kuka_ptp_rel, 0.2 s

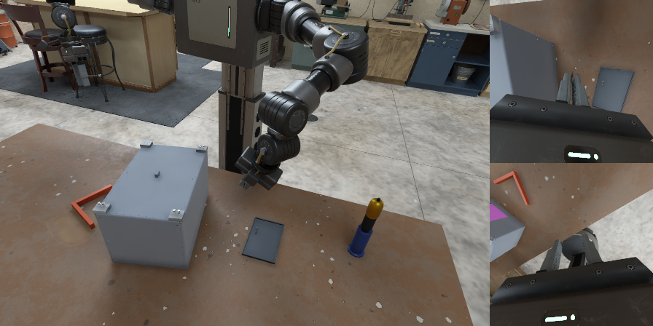R joints 108 59 -110 119 -68 7 -17, 469 -332 284, 11 21 -97, -19 -96 -23, 39. L joints 85 50 -107 74 -68 33 -60, 510 378 163, -19 -47 -87, -12 88 -45, 6. Torso joints 806. Base. Camera 1058 661 678, -72 -38 -58, -50 87 5

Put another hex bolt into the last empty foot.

R: PTP_REL {A1 -0.03, A2 -0.01, A3 -0.01, A4 -0.12, A5 0.02, A6 0.03, A7 -0.10}
L: PTP_REL {A1 1.78, A2 2.06, A3 2.84, A4 6.87, A5 1.93, A6 0.37, A7 -3.50}
L: GRIP(0.1)
